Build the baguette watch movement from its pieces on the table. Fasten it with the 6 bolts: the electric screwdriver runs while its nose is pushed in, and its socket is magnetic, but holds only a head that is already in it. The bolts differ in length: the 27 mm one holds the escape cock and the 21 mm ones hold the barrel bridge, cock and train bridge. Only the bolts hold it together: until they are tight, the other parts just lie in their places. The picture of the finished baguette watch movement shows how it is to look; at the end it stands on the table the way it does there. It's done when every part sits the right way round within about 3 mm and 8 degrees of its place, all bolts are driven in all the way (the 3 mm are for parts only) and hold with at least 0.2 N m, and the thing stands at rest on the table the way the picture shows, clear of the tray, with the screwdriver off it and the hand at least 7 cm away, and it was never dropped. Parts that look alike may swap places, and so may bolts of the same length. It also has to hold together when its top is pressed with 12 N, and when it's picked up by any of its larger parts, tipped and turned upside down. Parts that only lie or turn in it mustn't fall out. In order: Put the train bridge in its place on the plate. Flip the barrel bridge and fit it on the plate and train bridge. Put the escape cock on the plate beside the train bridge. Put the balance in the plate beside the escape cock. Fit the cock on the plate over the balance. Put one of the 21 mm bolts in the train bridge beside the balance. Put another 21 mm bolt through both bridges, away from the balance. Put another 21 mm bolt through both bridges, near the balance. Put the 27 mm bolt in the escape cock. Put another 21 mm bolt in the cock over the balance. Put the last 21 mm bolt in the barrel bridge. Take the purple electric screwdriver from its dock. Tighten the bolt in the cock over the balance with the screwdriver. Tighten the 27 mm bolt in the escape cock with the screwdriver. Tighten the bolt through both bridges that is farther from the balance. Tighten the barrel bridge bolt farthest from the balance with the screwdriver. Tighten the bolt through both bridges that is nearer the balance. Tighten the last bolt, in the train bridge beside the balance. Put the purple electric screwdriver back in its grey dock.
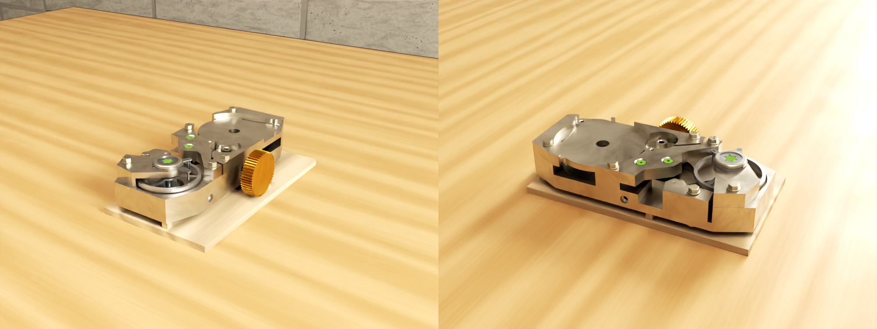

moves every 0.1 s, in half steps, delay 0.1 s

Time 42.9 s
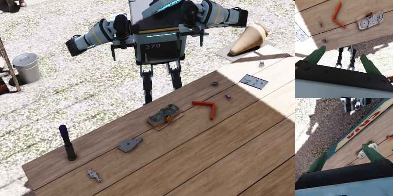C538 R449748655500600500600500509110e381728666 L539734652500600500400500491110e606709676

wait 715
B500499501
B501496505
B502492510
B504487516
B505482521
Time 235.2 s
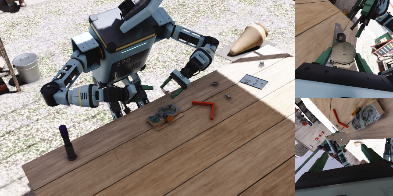C538 R475766596572549549437576518104e360746585 L502780611428550451433467566074e574764707

R463492476481500530500 L501522504511506468500
R463492476480498528500 L501522504513506468500
R463490476480500528500e502464499 L503524505512506470500
R466490474482500528500 L503522505512506470500
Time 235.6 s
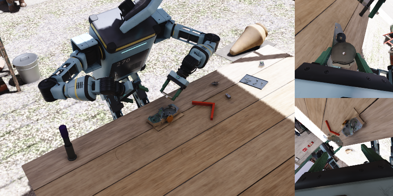C538 R467764590559570540422562507104e360739584 L503786612441570460429478566074e574757701

R464492474482500528500 L505520505513508468500
R461494475480500530500 L505520505513508468500
R459490474480500530500 L503522505515508469500
R461490477482500528500 L504520507514508471500
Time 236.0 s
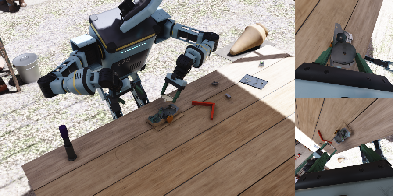C538 R458762584542586528410544500104e362733584 L504791613458586472428488569074e571751692

R463490477482500528500 L504518507514508471500e481468462
R463488477480500528500 L505518505514510471500
R461488475480500530500 L505518505517510469500
R461488475481498530500 L506518508516508471500
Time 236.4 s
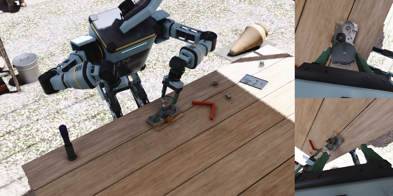C538 R450760579522596515403523495104e364728583 L505796615478596485432496573074e566745683

R464488474482498528500 L506518508516510471500
R466488474483500526500e513476499 L504520507516510473500
R472490482486500521500 L501530504515508477500
R480494488490500514500 L501538504511506482500
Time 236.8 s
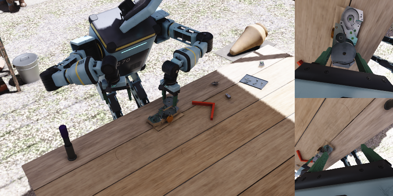C538 R442757574503600502400503493104e367724583 L506801616497600497436500577074e559742675

R489498495 L501536502
L500526500
L500518500500500500500
L500510500
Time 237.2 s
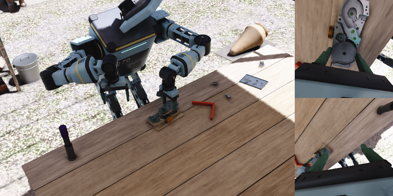C538 R441757573500600500400500493104e367723583 L506808616501600500437500578074e557745673

L500504500
hold
L500500500
hold
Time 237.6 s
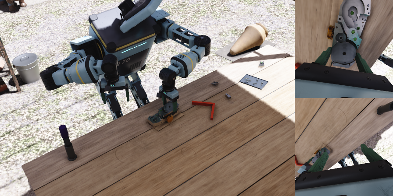C538 R441757573500600500400500493104e367723583 L506809616501600500437500578074e557746673

hold
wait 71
L498500499
L498504499500502500500
L500506500
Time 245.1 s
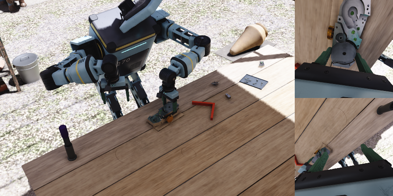C538 R441757573500600501400500493104e367723583 L506810616500600500438500578074e557746673

L500506500
L500506500e499496498
L498506499
hold
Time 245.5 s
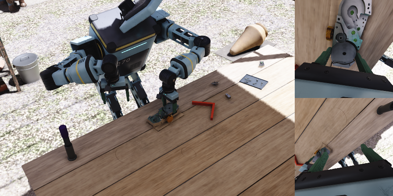C538 R441757573500600501400500493104e367723583 L506811616500600500438500579074e557746673

L499500502
L499500502
L499500502
hold
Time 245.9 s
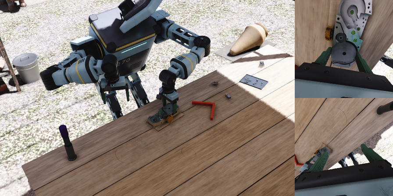C538 R441757573500600501400500493104e367723583 L506812616500600500438500578074e557747673

L498498499
L498500499
L501500498
hold
L502502501
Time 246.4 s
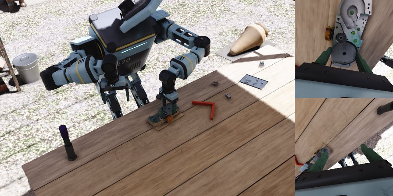C538 R441757573500600500400500493104e367723583 L506812616500600500438501579074e557747673

hold
L499500502
hold
L499500502
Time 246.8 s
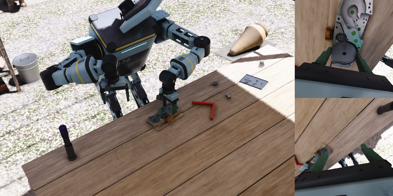C538 R441757573500600501400500493104e367723583 L506812616500600500438501578074e557747673

L498500499
hold
L500500500
hold
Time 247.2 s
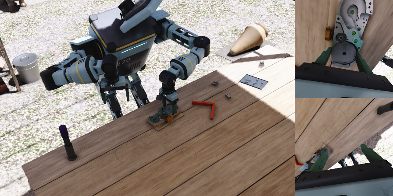C538 R441757573500600500400500493104e367723583 L506813616501600500438500578074e557747673

L499502502500500500500
hold
hold
L500504500
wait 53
L499504502500500500514
L499504502500500500512
hold
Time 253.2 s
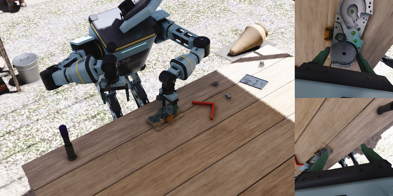C538 R441757573500600501400500493104e367723583 L506813616501600500438500578086e557747673

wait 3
L501496498
L501484498500500500505
L500468500500500500514
L500456500
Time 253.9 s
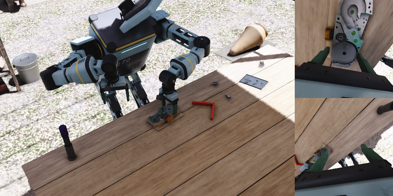C538 R441757573500600501400500493104e367723583 L506811616501600500438500578098e557746673

L500454500500500500510
L500460500
L500472500
hold
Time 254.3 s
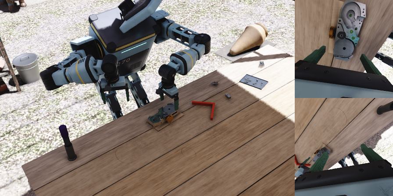C538 R441757573500600501400500493104e367723583 L506801616501600500438500578110e557742673

L500498500
hold
hold
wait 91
L504500501500502500497
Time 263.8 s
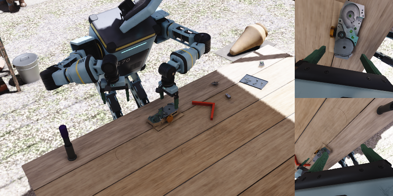C538 R441757573500600501400500493104e367723583 L506801616501600500438500578110e557741673

L517500507500510500507
L530500512500516500504e520492520
L545500516500524500500
L556500521500532500504
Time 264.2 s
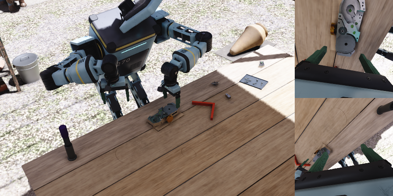C538 R441757573500600501400500493104e367723583 L512801619501600500448500585101e562740677

L562502523500534500500
L562502523500534500494
L560502522502534501500
L561502521502532501495
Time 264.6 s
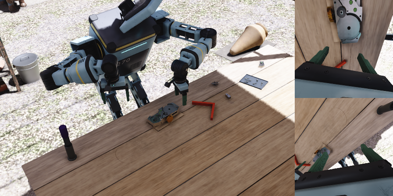C538 R441757573500600501400501493104e367723583 L526801624500600500472500596091e569741687

L561504521500532500500e524494542
L561502521500534500495
L560500522500534500500
L560502522501534498495
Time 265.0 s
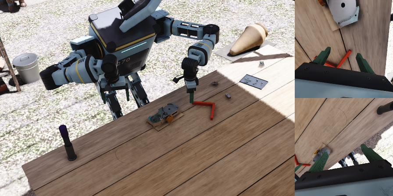C538 R441757573500600501400500493104e367723583 L539801628500600500497500600081e574740697

L560502522501534498500
L560504524500534500494
L560504524500534500500
L562502523500532500495
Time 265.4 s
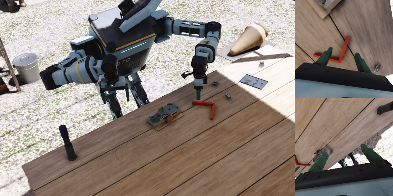C538 R441757573500600501400500493104e367723583 L552802634500600500524500597070e578741706

L562500523500532500500
L560500522500534500495e510492534
L559502518500534500500
L559502518500534500495
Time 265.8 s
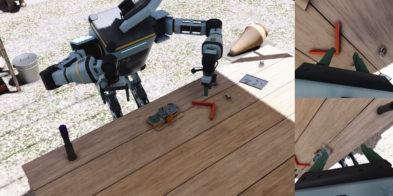C538 R441757573500600501400500493104e367723583 L566802639500600500548500588060e580740714

L559502520500534500500
L561502521500534500494
L561504521501534498500
L561504521501534498495
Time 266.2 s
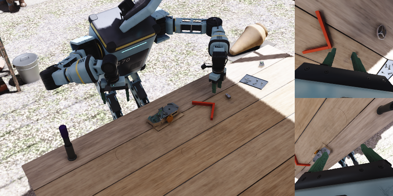C538 R441757573500600501400500493104e367723583 L579803643500600501569500573049e581741720

L559504520500532500500
L552504520500530500500
L541504515500524500500
L528502510498516499500
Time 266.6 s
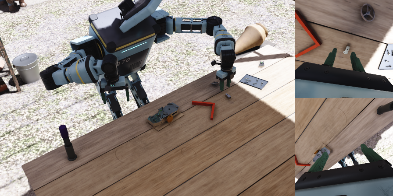C538 R441757573500600500400500493104e367723583 L591804647500600501583500556044e581742723

hold
L502500501500502500503
L500500500
L500500500500500500497e501492498
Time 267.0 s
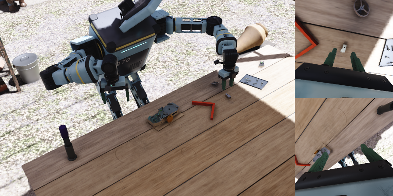C538 R441757573500600501400500493104e367723583 L592804648500600500585500553047e581742724

hold
hold
hold
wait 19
L500500500500500500494
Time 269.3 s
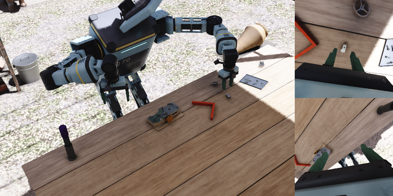C538 R441757573500600501400500493104e367723583 L592804648500600500585500553042e582741724

L502510501
L502524501500500500493
L501534502
L502540501498500499497
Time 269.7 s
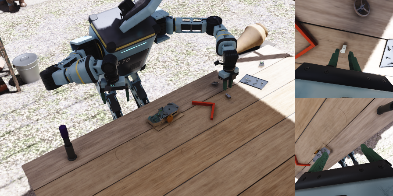C538 R441757573500600501400500493104e367723583 L592807648500600500585500553029e581743724

L502538501
L502532501
L502526501
L502522501
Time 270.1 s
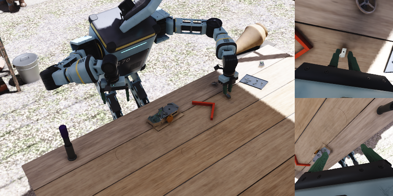C538 R441757573500600501400500493104e367723583 L593815648500600500585500553026e581746723

L499518502
L499512502
hold
hold
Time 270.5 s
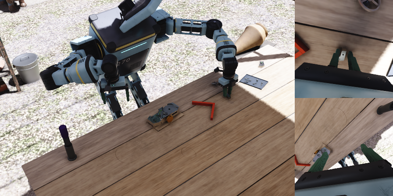C538 R441757573500600501400500493104e367723583 L593818649500600500585500553026e581747723

L501500498500500500474
hold
hold
hold
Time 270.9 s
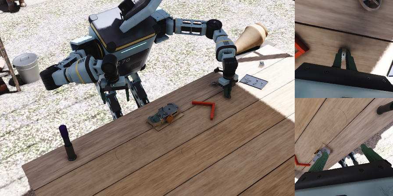C538 R441757573500600501400500493104e367723583 L593818648500600500585500553013e581747723

hold
hold
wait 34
L500494500
L499480502
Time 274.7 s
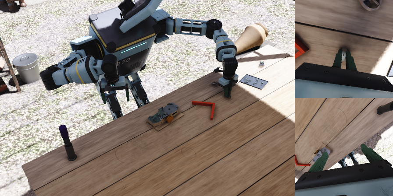C538 R441757573500600501400500493104e367723583 L593818648500600500585500553013e581747723

L496460501500498500500
L490442497500496500500e503472503
L473442491500488500500
L446456483502478501500
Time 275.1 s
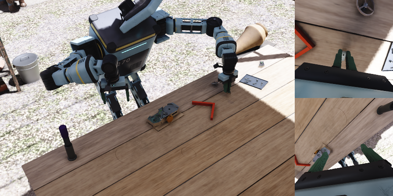C538 R441757573500600501400500493104e367724583 L590808648500600499582500557013e582742724

L428472474502470501500
L423486471500466500500
L421492470500466500500
L419496472499466502500e493494463
